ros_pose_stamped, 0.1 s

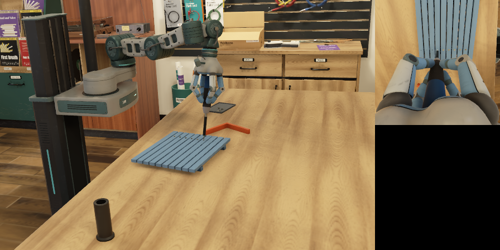R 552 -82 937, -4 -24 -97, -57 81 -17, 24, tips 0 -22 155, 20 0 155, 0 21 155, -21 0 155. Base. Camera 994 -1666 1400, -30 90 -32, 95 30 -5
pose: {position: {x: 0.5524, y: -0.0824, z: 0.9375}, orientation: {x: 0.292, y: -0.948, z: 0.109, w: 0.055}}
gripper: {position: 0.0243}
thumb: {thumb_x: 0.0000, thumb_y: -0.0221, thumb_z: 0.1551}
index: {index_x: 0.0195, index_y: 0.0000, index_z: 0.1551}
middle: {middle_x: 0.0000, middle_y: 0.0213, middle_z: 0.1552}
ring: {ring_x: -0.0210, ring_y: 0.0000, ring_z: 0.1552}
base: {forward: 0.0000, left: 0.0000, turn_left: 0.000}

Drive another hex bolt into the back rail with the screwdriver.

pose: {position: {x: 0.5504, y: -0.0915, z: 0.9402}, orientation: {x: 0.294, y: -0.952, z: 0.077, w: 0.041}}
gripper: {position: 0.0092}
thumb: {thumb_x: -0.0010, thumb_y: -0.0011, thumb_z: 0.1441}
index: {index_x: -0.0043, index_y: -0.0020, index_z: 0.1404}
middle: {middle_x: -0.0070, middle_y: -0.0102, middle_z: 0.1345}
ring: {ring_x: 0.0120, ring_y: -0.0020, ring_z: 0.1322}
base: {forward: -0.0001, left: 0.0000, turn_left: 0.000}
